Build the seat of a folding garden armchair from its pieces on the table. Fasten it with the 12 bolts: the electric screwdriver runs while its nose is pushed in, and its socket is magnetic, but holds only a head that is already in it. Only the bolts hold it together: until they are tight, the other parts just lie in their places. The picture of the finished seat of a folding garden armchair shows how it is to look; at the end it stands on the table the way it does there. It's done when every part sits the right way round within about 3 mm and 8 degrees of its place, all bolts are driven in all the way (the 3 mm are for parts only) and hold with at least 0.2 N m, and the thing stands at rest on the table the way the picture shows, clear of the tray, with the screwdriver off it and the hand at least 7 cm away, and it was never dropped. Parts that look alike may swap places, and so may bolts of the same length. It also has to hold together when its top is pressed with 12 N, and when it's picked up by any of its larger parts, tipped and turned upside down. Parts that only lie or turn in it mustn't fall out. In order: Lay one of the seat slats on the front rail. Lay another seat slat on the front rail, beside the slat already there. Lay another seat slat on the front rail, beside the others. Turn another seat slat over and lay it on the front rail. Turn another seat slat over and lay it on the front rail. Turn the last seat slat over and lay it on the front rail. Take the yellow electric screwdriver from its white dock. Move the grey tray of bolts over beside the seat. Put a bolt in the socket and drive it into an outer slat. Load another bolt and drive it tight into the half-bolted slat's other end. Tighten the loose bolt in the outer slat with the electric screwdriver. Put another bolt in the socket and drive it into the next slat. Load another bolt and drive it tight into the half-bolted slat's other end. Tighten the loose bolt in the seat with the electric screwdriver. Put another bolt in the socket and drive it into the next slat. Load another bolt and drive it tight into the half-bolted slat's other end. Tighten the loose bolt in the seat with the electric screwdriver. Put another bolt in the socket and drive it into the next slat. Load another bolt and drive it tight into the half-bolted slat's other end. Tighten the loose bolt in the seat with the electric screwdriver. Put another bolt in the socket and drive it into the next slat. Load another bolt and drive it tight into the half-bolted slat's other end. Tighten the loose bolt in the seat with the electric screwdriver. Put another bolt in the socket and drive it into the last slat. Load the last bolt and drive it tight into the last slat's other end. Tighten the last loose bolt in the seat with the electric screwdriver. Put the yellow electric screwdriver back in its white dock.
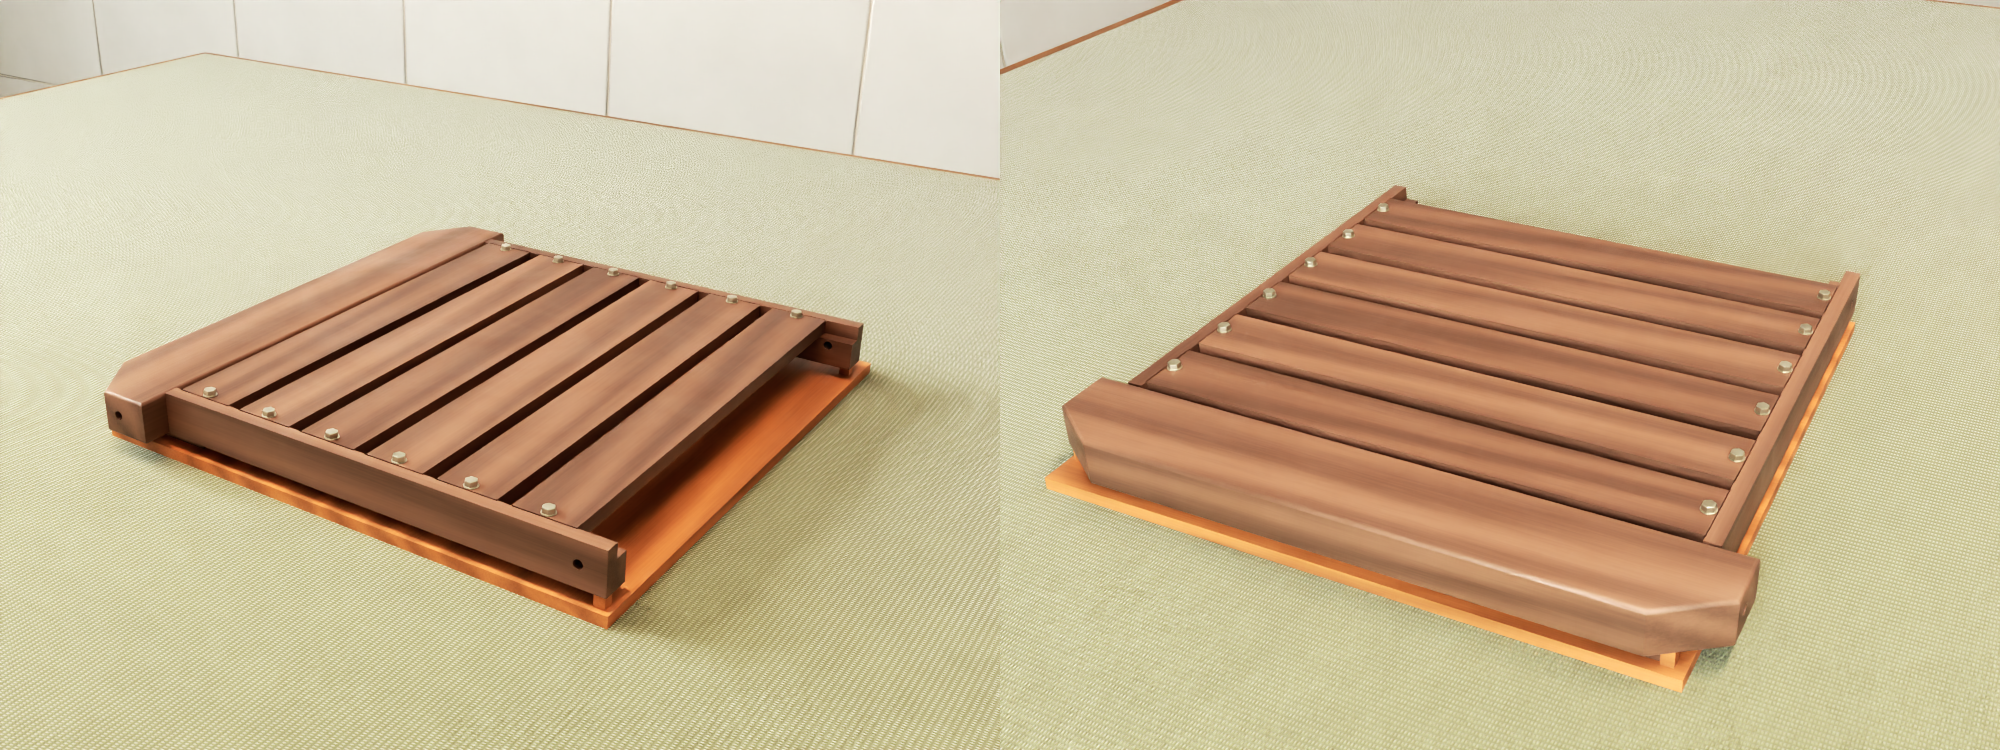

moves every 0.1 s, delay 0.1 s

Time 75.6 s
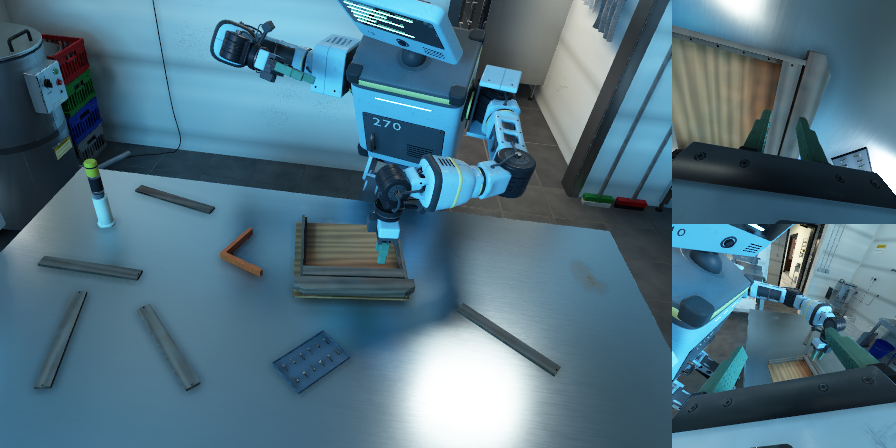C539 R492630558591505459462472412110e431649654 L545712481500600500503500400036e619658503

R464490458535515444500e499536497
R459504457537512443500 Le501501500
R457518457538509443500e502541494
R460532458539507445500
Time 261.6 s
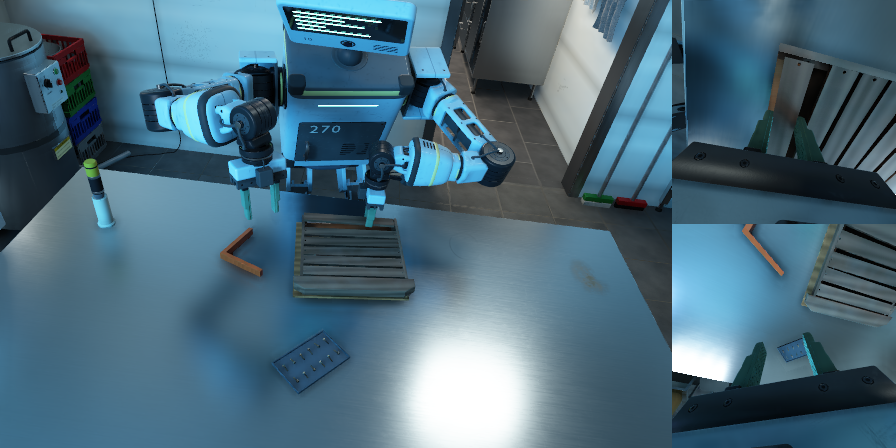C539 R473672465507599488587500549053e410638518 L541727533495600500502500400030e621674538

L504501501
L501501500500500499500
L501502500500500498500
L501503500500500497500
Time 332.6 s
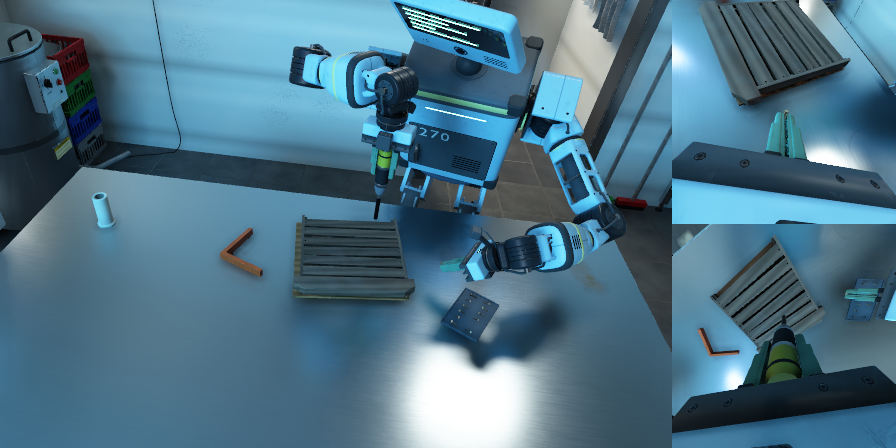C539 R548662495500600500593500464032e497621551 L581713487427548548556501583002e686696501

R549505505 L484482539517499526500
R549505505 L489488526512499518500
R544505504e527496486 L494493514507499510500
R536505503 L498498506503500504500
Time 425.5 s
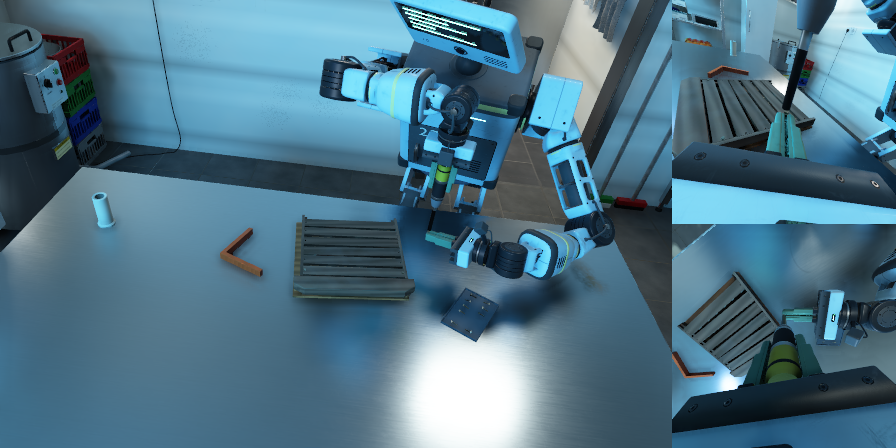C539 R577671499500600500593500464032e513623541 L576708499417515554555500584002e688704508

R500502500
R500501498
R501500498
R502500500
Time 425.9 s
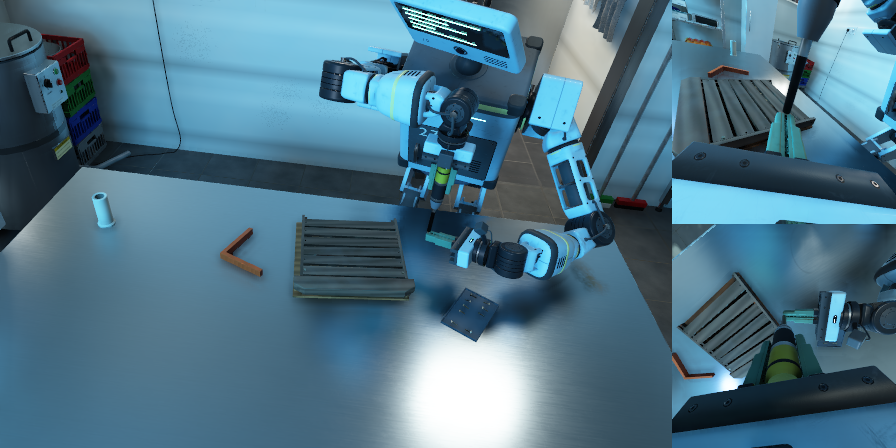C539 R577671499500600501593500464032e513624541 L576708499417515554554500584002e688704508

hold
R501500502
R500500502
R499500502
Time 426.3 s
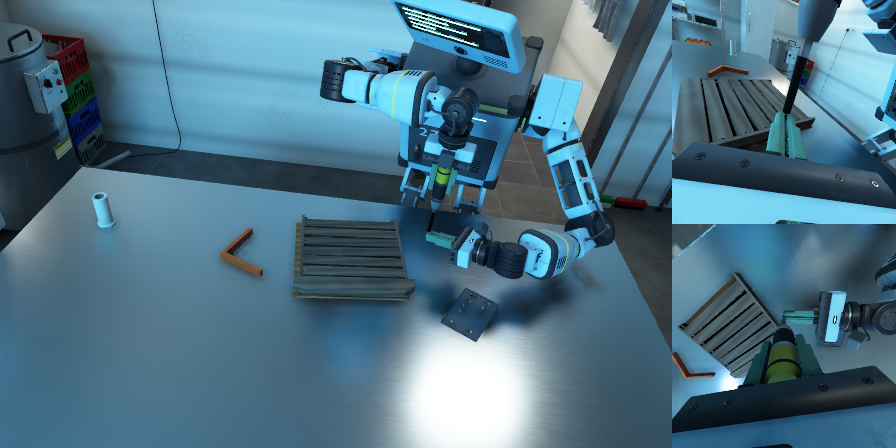C539 R577672499499600500593500464032e513624541 L576708499417515554555500584002e688704508

hold
R498500500
R498500499
R499500498
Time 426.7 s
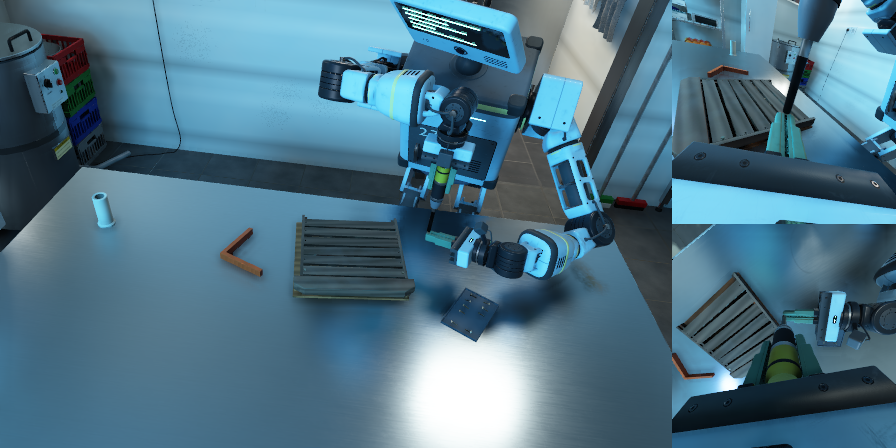C539 R576671499501600500593499464032e512624541 L576708499417515554554500584002e688704508

R500501499
R502501500
R502503500
R501505500
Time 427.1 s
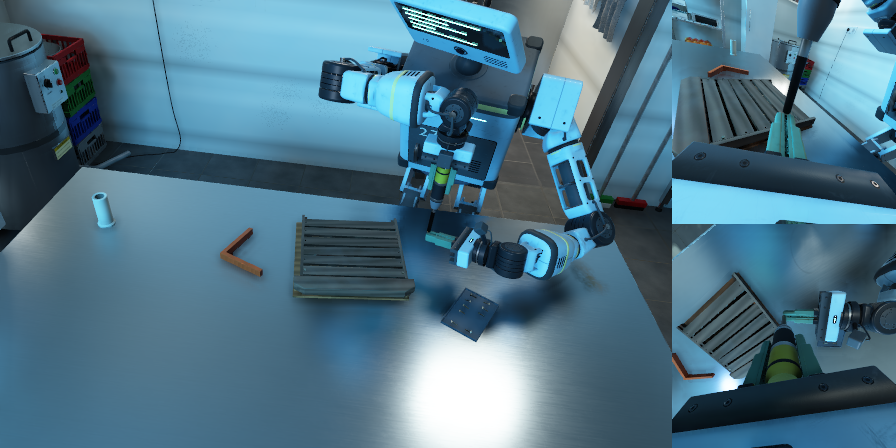C539 R577672499500600500593500464032e513624541 L576708499417516554555500584002e688704508

R500505499
R500504499
hold
hold
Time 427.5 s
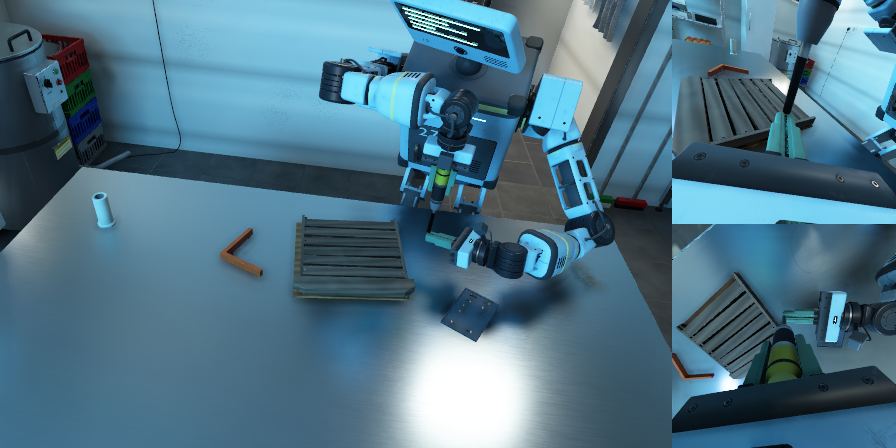C539 R577673499500600500593500464032e513625541 L576708499417516554555500584002e688704508

R500501500
R500498500
R500497500e500496502
hold
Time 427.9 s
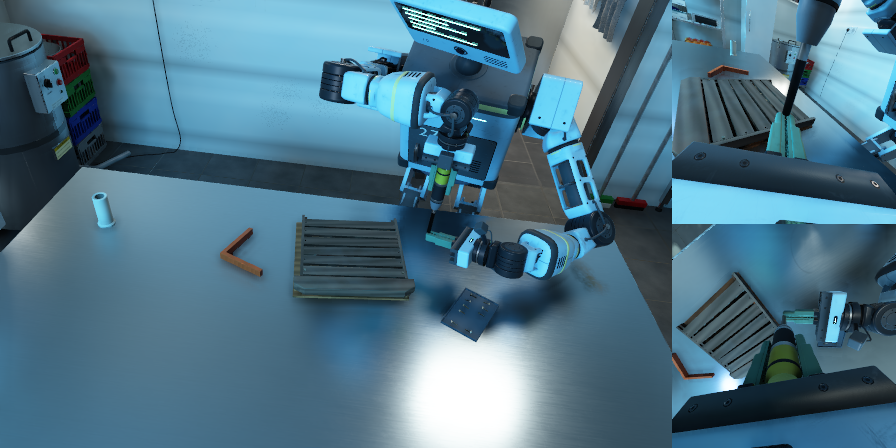C539 R577672499500600500593500464032e513624541 L576708499417515554555500584001e688704508

hold
hold
hold
hold
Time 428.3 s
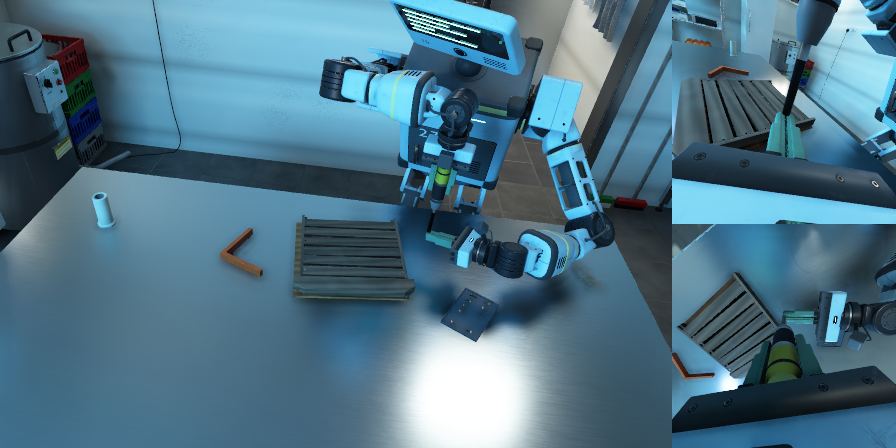C539 R577672499500600500593500464032e513624541 L576708499417515554555500584001e689705508

hold
hold
hold
hold
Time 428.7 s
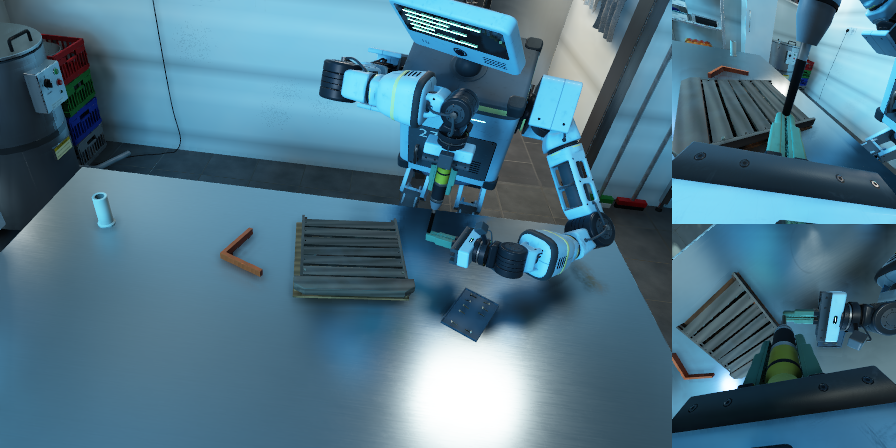C539 R577672499500600500593500464032e513624541 L576708499417515554555500584001e689705508

hold
hold
hold
hold
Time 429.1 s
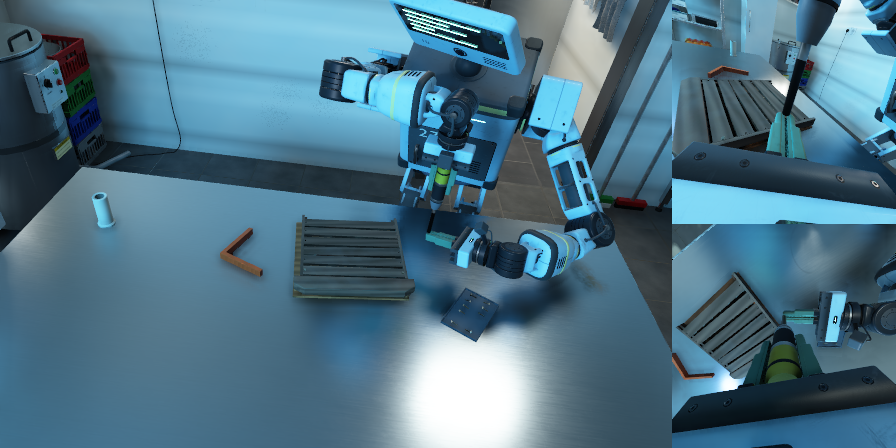C539 R577672499500600500593500464032e513624541 L576708499417515554555500584001e689705508

L500500500500500500515
L500500500500500500510
hold
hold
hold
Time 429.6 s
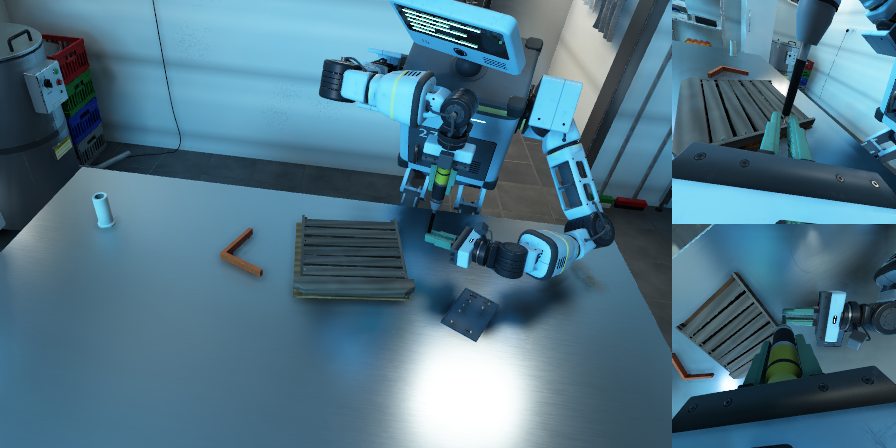C539 R577672499500600500593500464032e513624541 L576708499417515554555500584011e688705508

hold
R500497500
R500491500
R498486499
R488487495
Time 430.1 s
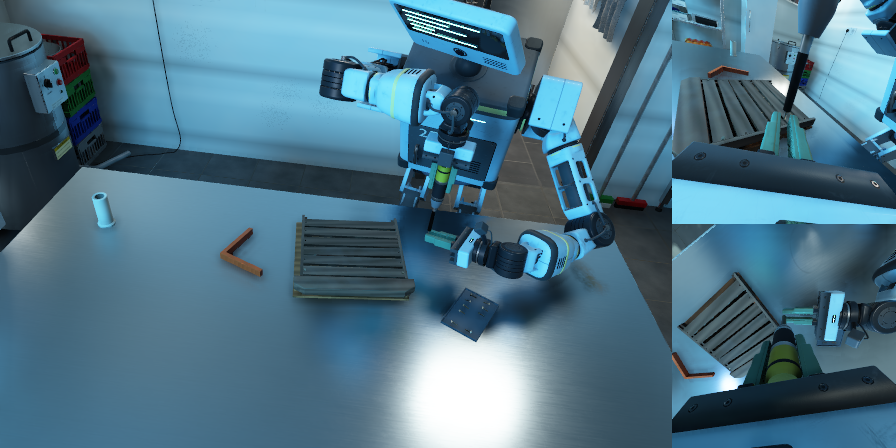C539 R577669499500600500593500464032e513623541 L576708499417515554555500584011e688705508

R478494490 L501500500
R472511486 L506499496
R472526486 L513498490499500499500
R478530489e486515502 L516502482495500493500
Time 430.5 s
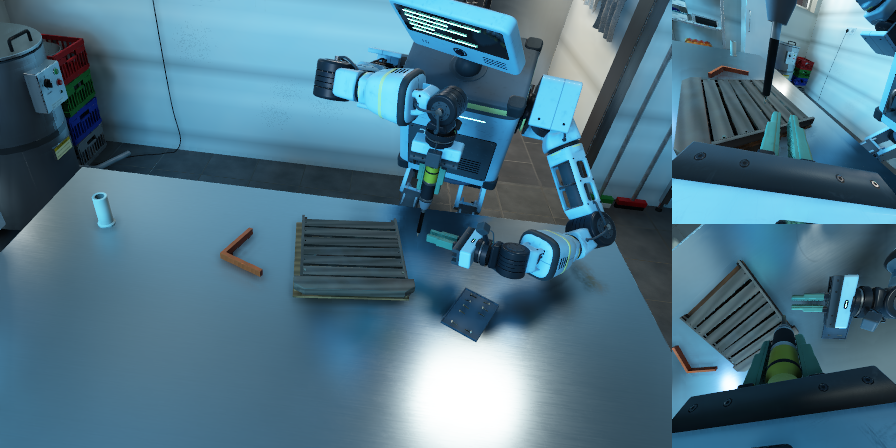C539 R566673494500600500593500464032e507626543 L579707497417516554554500584011e690704508

R484525492 L516508477490501485500
R489519495 L515515470484501476500
R492516497 L516521464479501469500
R496508499 L517522459476501464500
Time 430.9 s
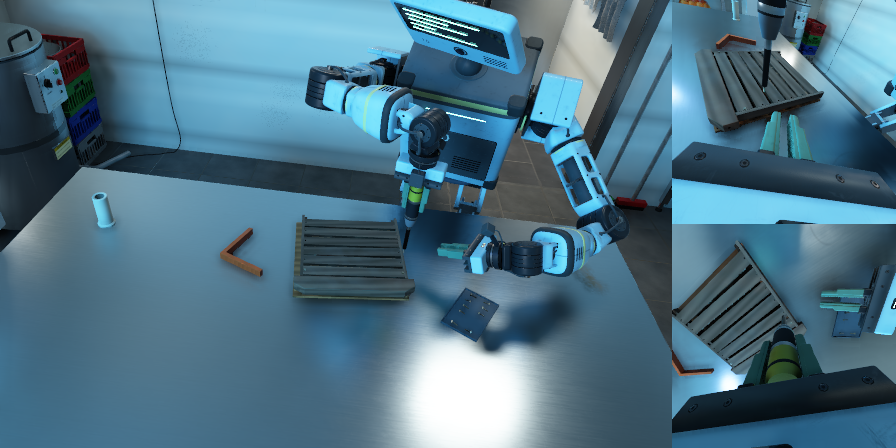C539 R561682491500600500593500464032e504631543 L585713485429552547556501583011e690691499

L520522457475501462500
L522520455474501462500e473461476
L522518456474501463500
L521516460477501467500
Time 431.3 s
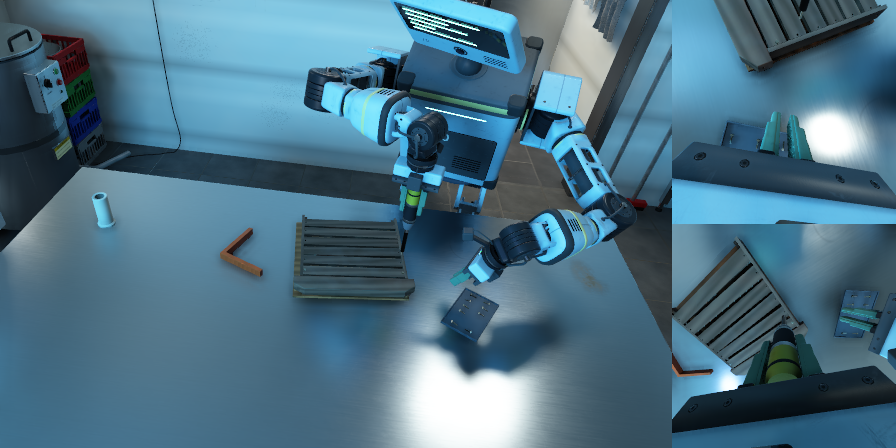C539 R560683491500600500593500464032e504631543 L594722466470594519558501582011e680675489

L518515467481501472500
L512514478488501481500
L505514490494501490500
L502510497497501496500
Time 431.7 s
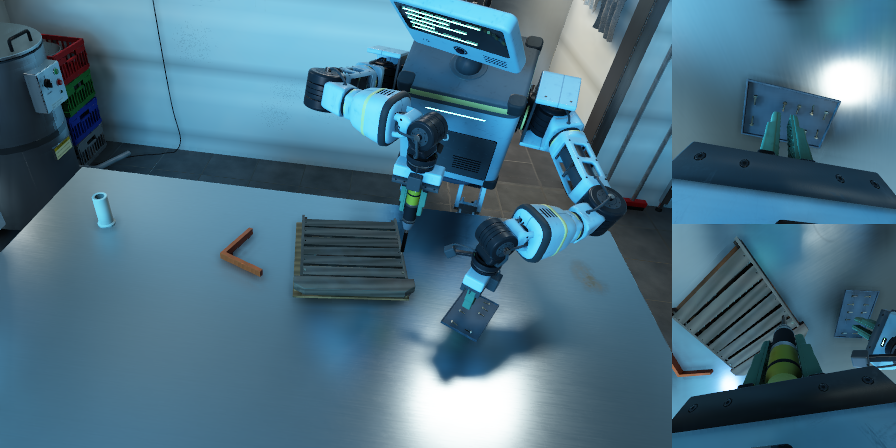C539 R560683491500600500593500464032e504631543 L600728456499600501559500581011e671672487

hold
hold
hold
hold
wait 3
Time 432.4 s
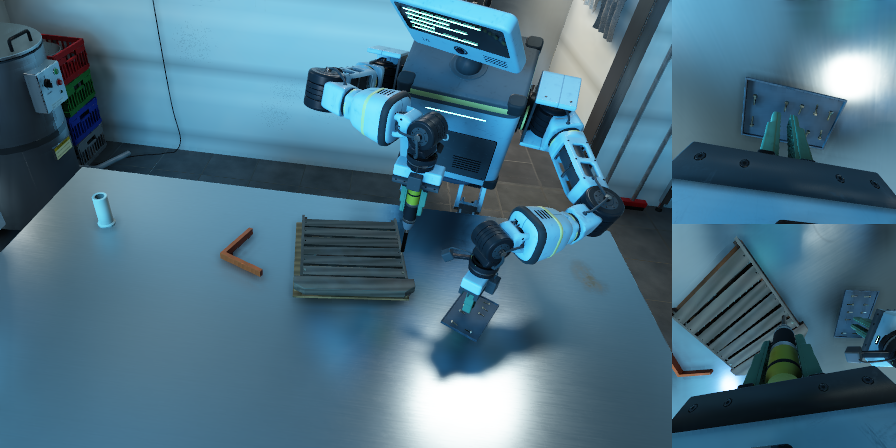C539 R560683491500600500593500464032e504631543 L600729456500600499559501581011e670672487

hold
hold
hold
hold
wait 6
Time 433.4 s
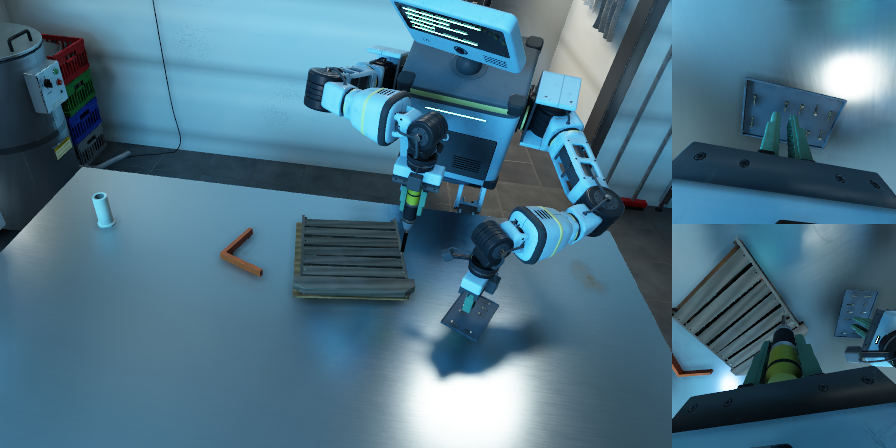C539 R560683491500600500593500464032e504631543 L600729456500600499559501581011e670672487

hold
hold
hold
hold
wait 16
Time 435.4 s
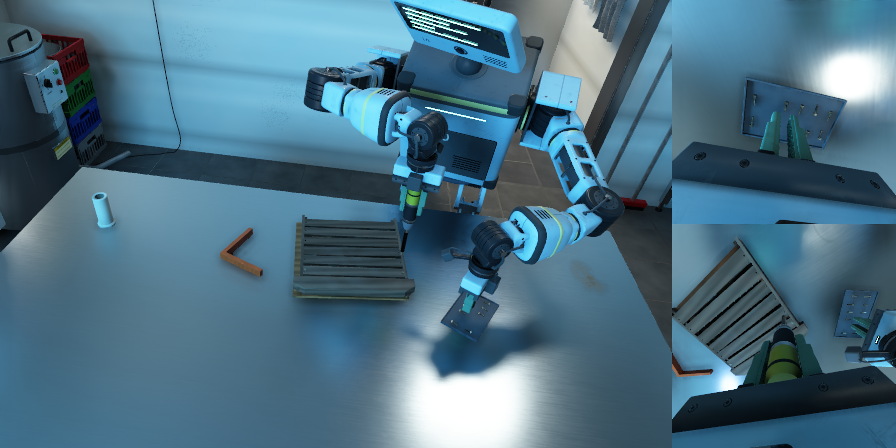C539 R560683491500600500593500464032e504631543 L600729456500600499559501581011e670672487

hold
hold
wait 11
R500501500 L500501500
R501507501 L499505501
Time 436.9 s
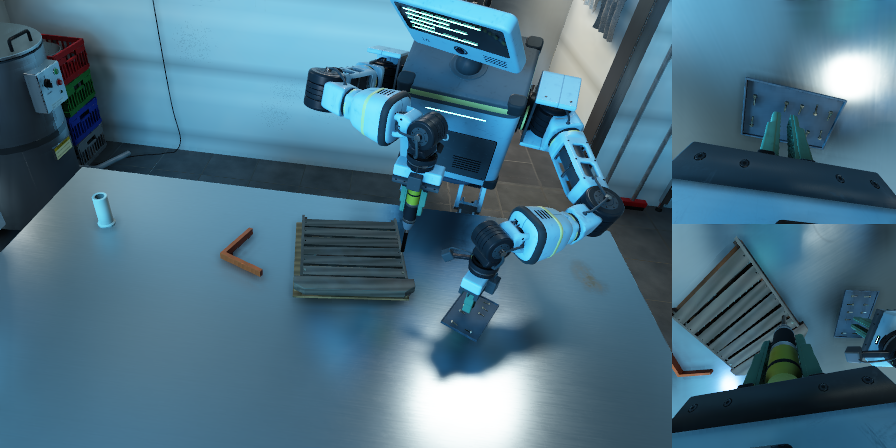C539 R560683491500600500593500464032e504631543 L600729456500600499559501581011e670672487

R502514502 L498510502
R502515501 L498512502500499500500
R501513500 L498511501
R501509501 L499508500
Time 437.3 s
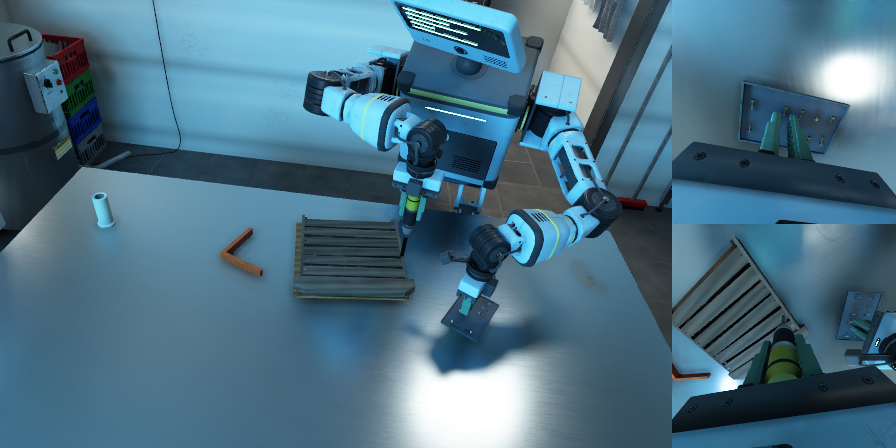C539 R561689491500600500593500464032e503635543 L599733456500600500559500581011e669674487

R501505501 L500506500
R500502500 L500504500
hold
hold
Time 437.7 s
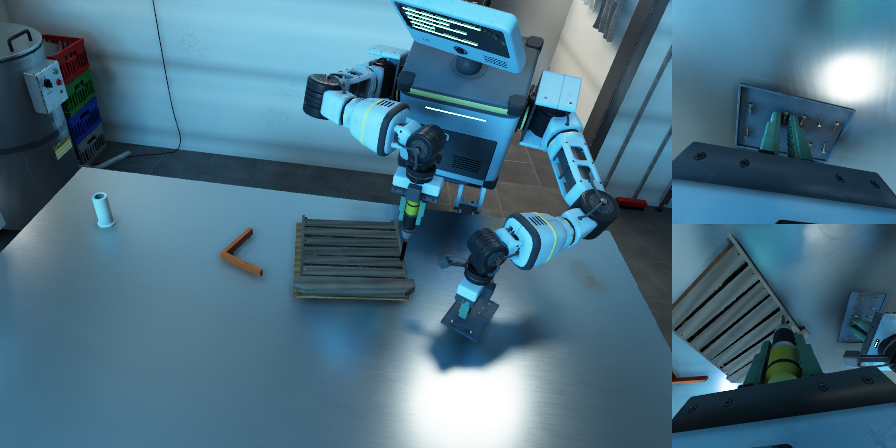C539 R561691492500600500593500464032e503636543 L599735456500600499559501581011e669675488

L500500500500500500497
L500500500500500500504
L500500500500500500504
L500500500500500500504
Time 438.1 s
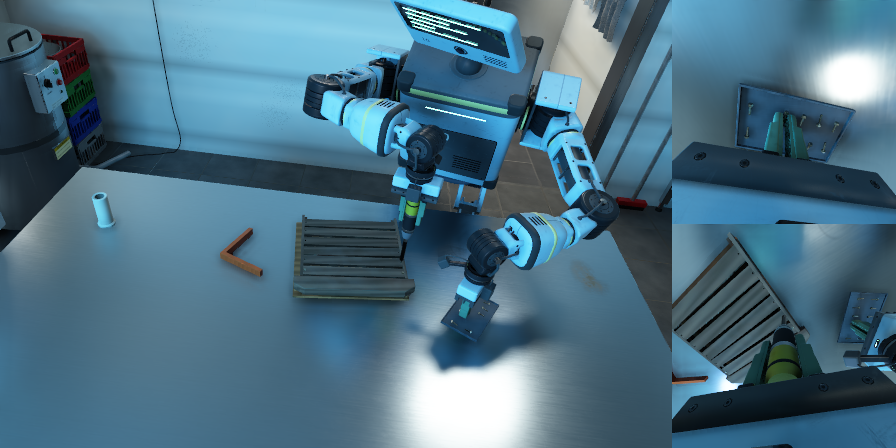C539 R561691492500600500593500464032e503636543 L599735456500600499559501581002e669675488

L500500500500500500504
hold
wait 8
R500501501
R500502502
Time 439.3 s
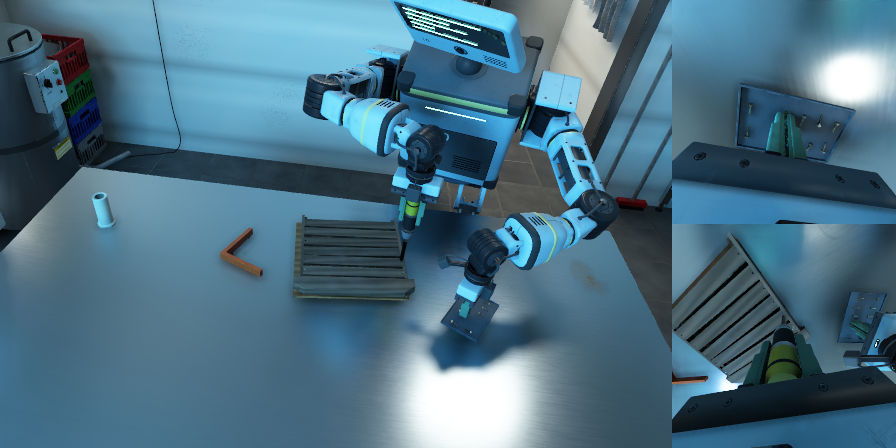C539 R561692492500600500593500464032e503636543 L599735456500600499559501581002e669675488

R500503501
R500502500
R500501498
R500501497
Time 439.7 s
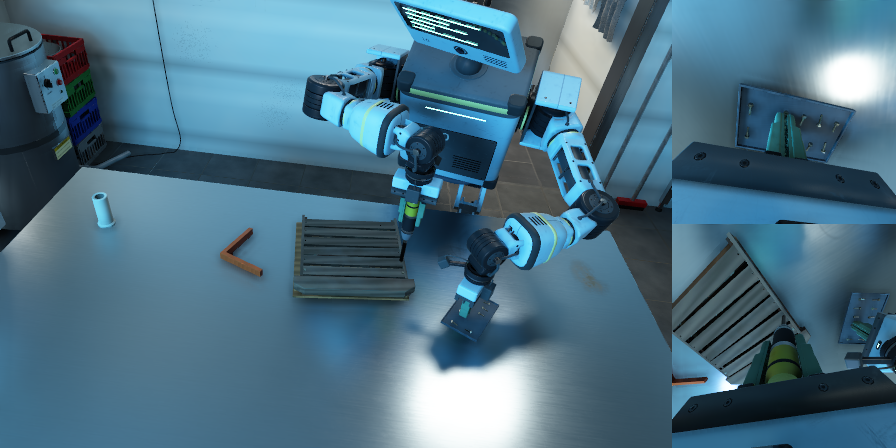C539 R561692492500600500593500464032e503636543 L599735456500600499559501581002e669675488

R500501496
hold
R501500501
R501500503
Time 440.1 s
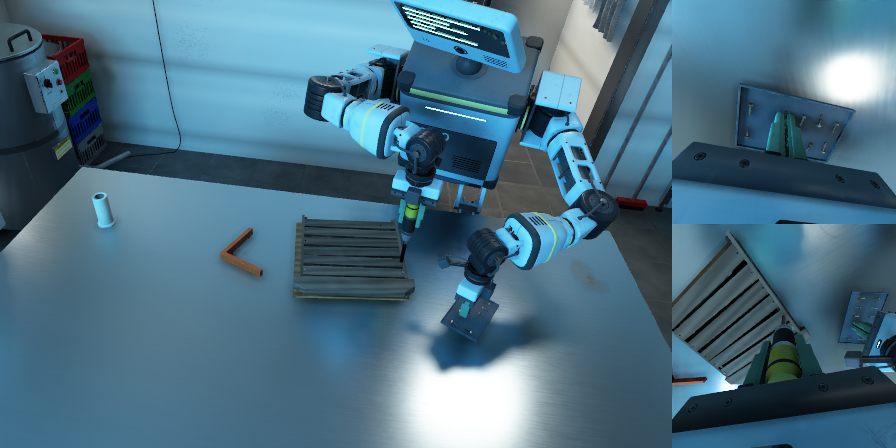C539 R561692491500600501593500464032e504636542 L599735456500600499559501581002e669675488

hold
hold
R500500500
hold
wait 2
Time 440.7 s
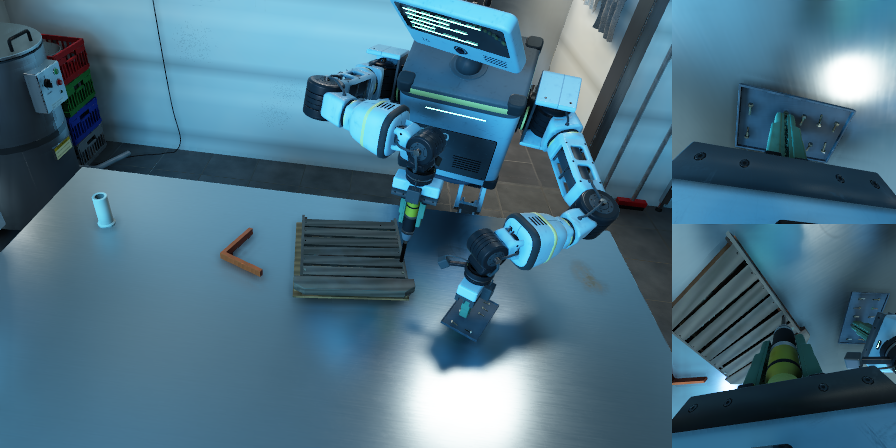C539 R561692492500600500593500464032e503636542 L599735456500600499559501581002e669675488

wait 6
R500502500 L500496500
R500505500 L500489500e502492498
R500506500 L497482505503500504500
R500505500 L491479514508500511500
L484480526514499520500
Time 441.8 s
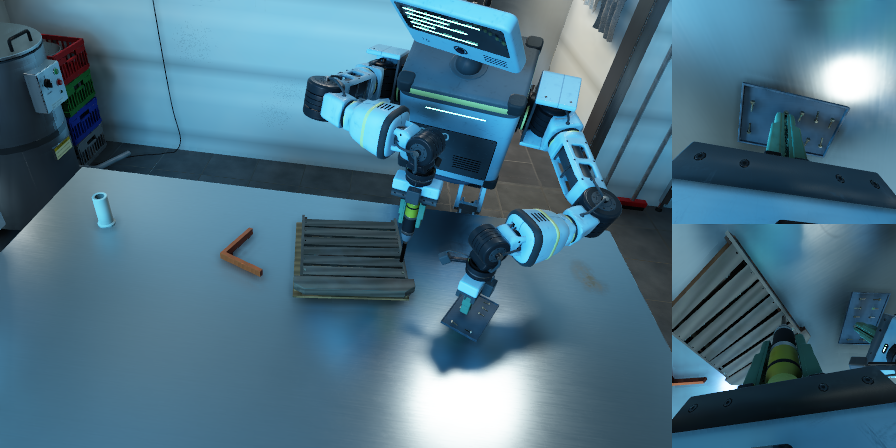C539 R561693492500600500593500464032e503637542 L598730458496600502559501581002e672673487

L476482537519499528500
R500504500 L473483543522499533500e527523513
L473481545524499535500
L474478545524499536500
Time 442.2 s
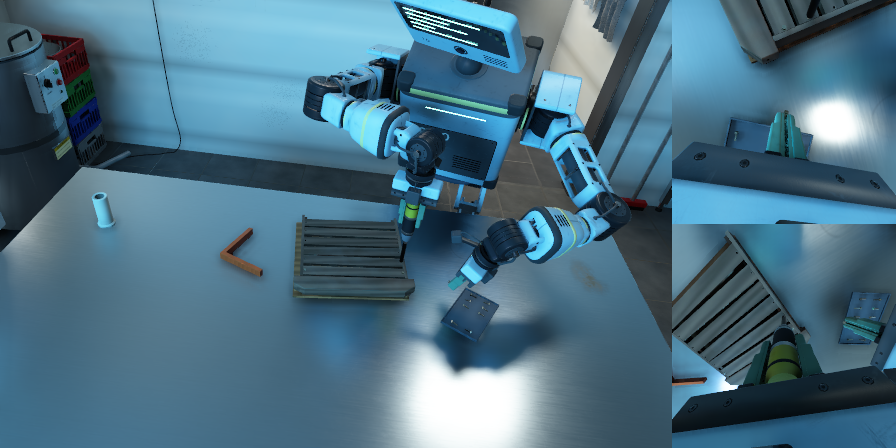C539 R561693492500600500593500464032e503637542 L588722474457585529557501582002e682682492

L476477545525499537500
R500504500 L480478541524499535500
L484479536521499531500
L488483528516499525500
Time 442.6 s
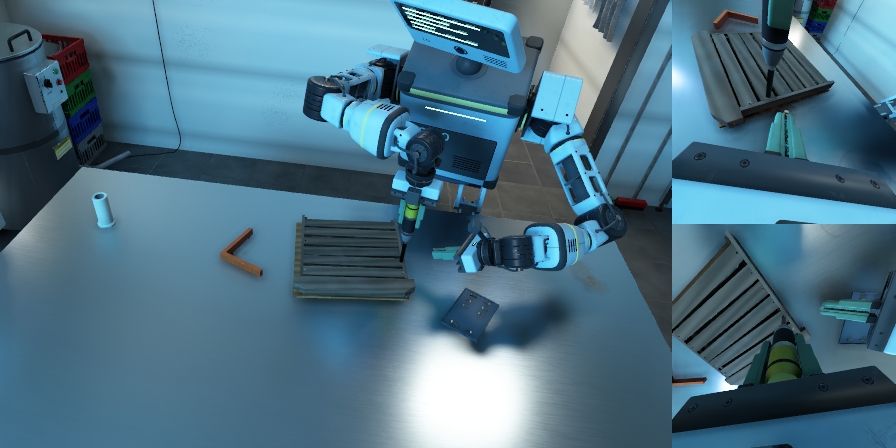C539 R561693492500600500593500464032e503637542 L579712492424540550555501583002e688698503

R500504500 L491489519511499517500
L495494510507499510500
hold
hold
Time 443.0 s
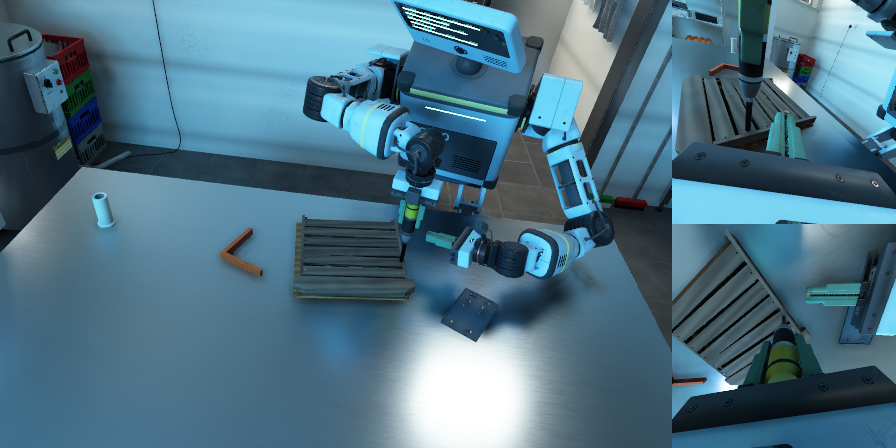C539 R561693492500600500593500464032e503637542 L576708499417515553554500584002e688705509

hold
hold
hold
R500502500
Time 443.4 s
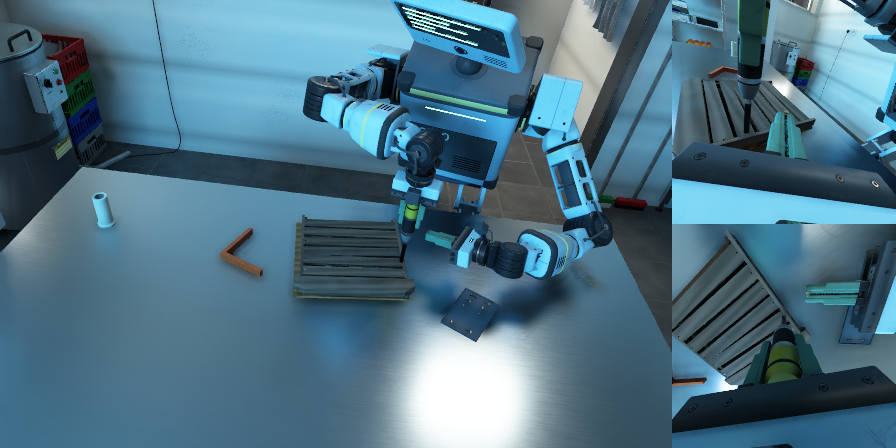C539 R561694492500600500593500464032e503637542 L576708499417515553554500584002e688705509

R500500500e500497500
R500499500
hold
hold
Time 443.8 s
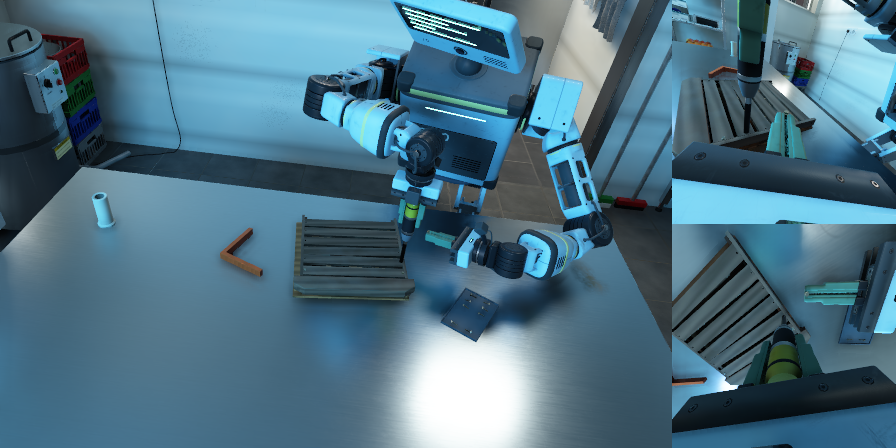C539 R561693492500600500593500464032e503636543 L576708499417515553554500584002e688705509

hold
hold
L500500500
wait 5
R500501500501497500500
R500489500501496500500
R501466500
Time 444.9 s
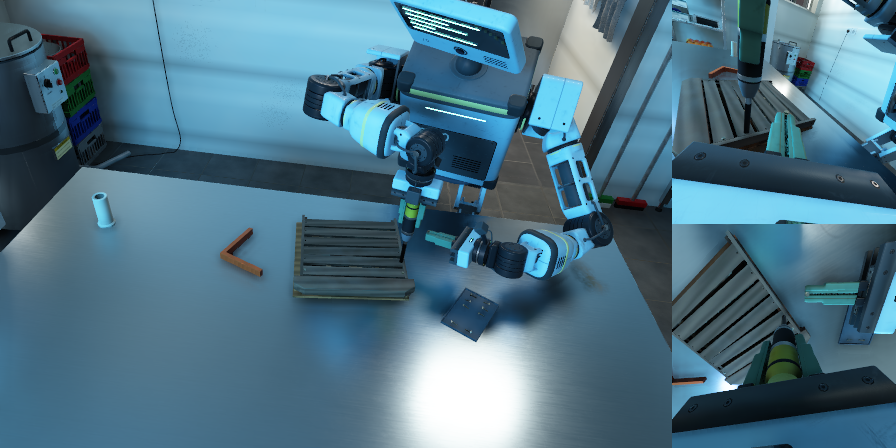C539 R561693492500600500594500467032e504636542 L576708499417515553554500584002e688705509

R502454500
R504463501499501500500e505479503
R508470503500502500500
R514463505500503500500
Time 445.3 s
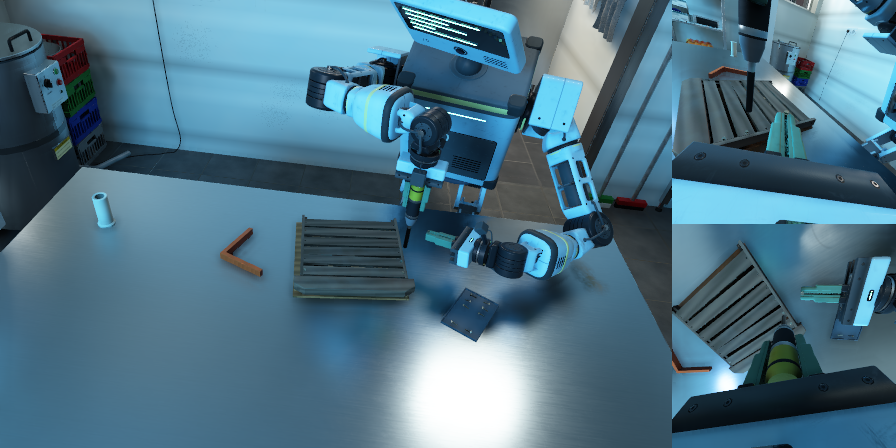C539 R562678492500600500594500467032e506627543 L576708499417515553554500584002e688705509

R521466507
R526482509500501500500
R525497509
R520503507
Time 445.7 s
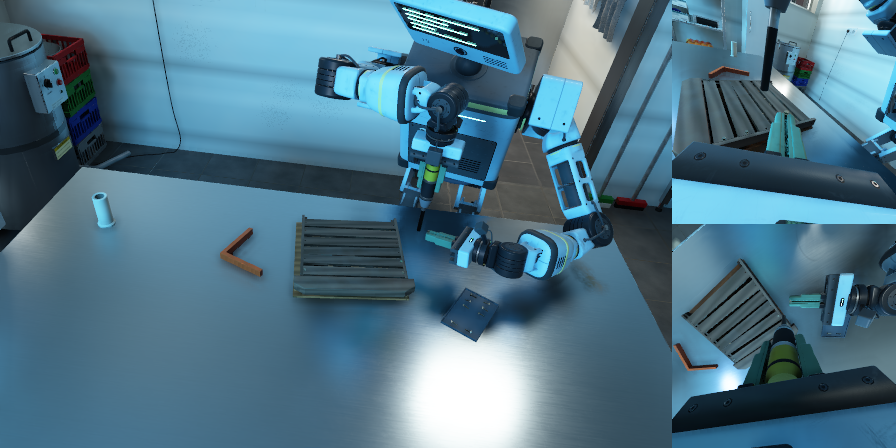C539 R573667495500600500593500464032e512623542 L576708499417515553554500584002e688705509

R512503505
R505501503
hold
hold
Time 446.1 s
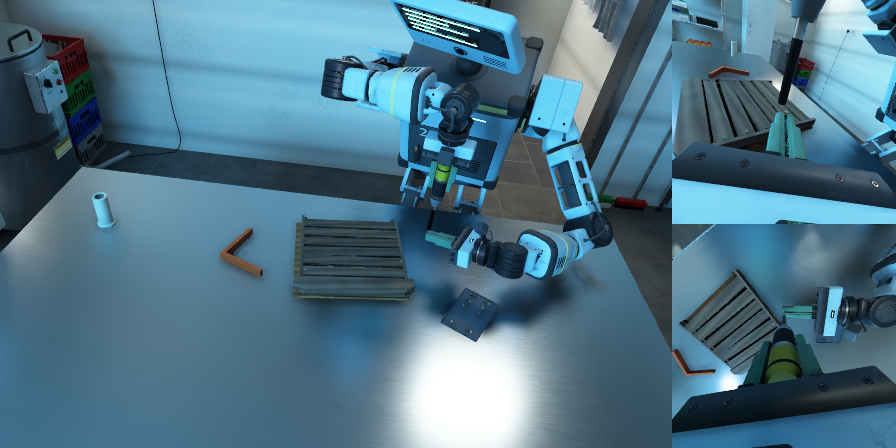C539 R576668497500600500593500464032e514623541 L576708499417515553554500584002e688705509

hold
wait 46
R501500501
R502502503e499497501
R502503505
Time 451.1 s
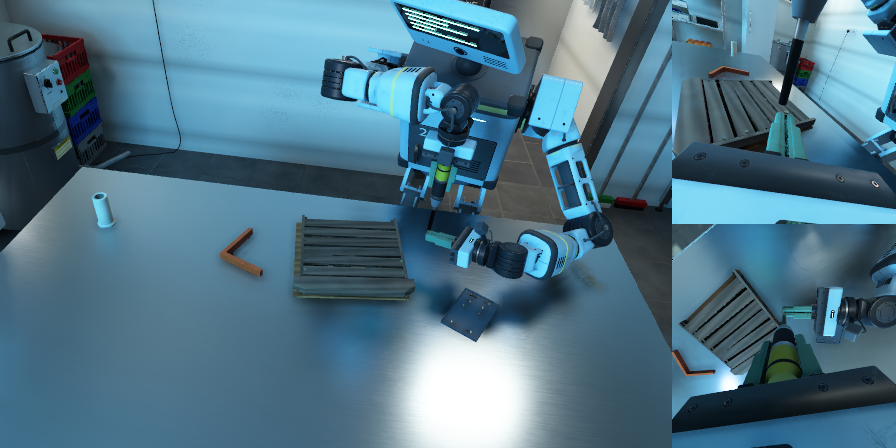C539 R576669497500600500593500464032e514623541 L576708499417515553554500584002e688705509

R501503505
R500504503
R500503501 L500499500
R500502500
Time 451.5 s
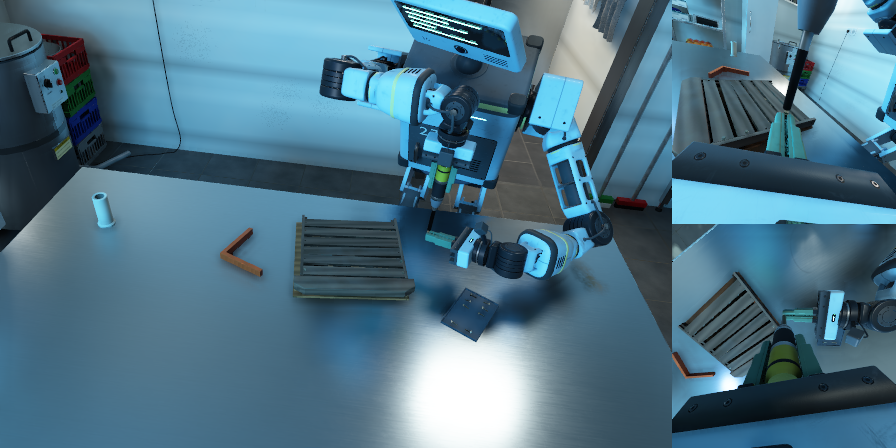C539 R577670498500600500593500464032e513623541 L576708499417515554554500584002e688705509

R500500499
R501499499
R502500500
R502500502
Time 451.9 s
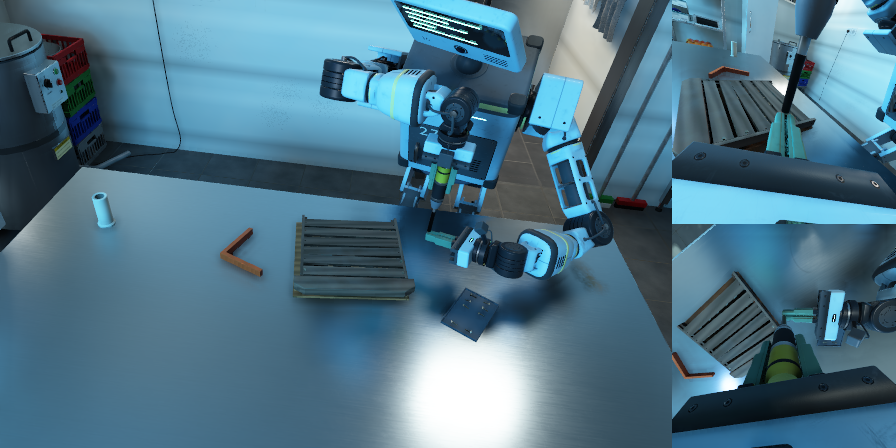C539 R577671498500600500593500464032e513623541 L576707499417515553554500584002e688704509

R501499503
R499499503
hold
R498499500
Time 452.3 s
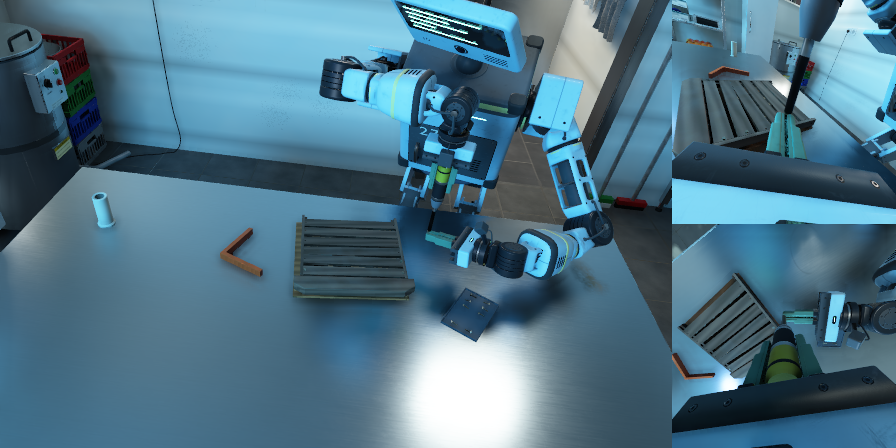C539 R577671499500600500593500464032e513623541 L576707499417515553554500584002e688704509

R498500499
R498500499
R499500498
R501500499
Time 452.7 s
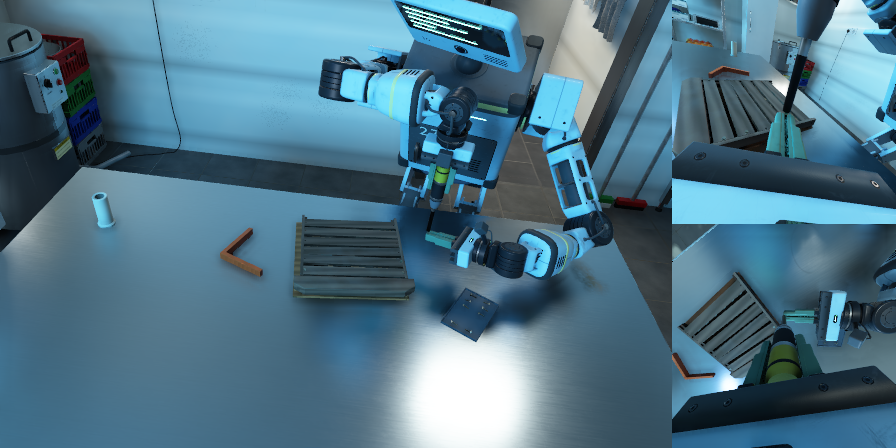C539 R576671499500600500593500464032e512623541 L576708499417515553554500584002e688704509

R502500500
R502503500
R501506500
R500506500
